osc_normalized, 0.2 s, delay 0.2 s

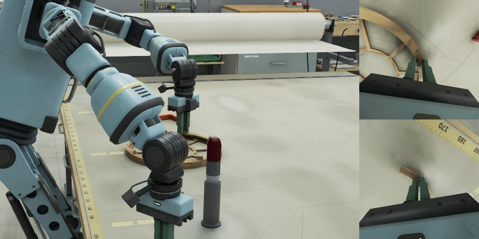R 210 -789 36, 0 0 -100, -63 78 0, 7. L 463 5 34, 0 0 -100, 84 55 0, 18. Base. Camera -41 -1829 620, 25 93 -28, 97 -25 2

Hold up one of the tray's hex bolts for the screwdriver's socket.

[0.001, -0.003, 0.141, 0.000, 0.000, 0.000, 1.00, -0.020, 0.085, 0.170, 0.007, 0.004, 0.112, 0.46, 0.000, 0.000, 0.000]
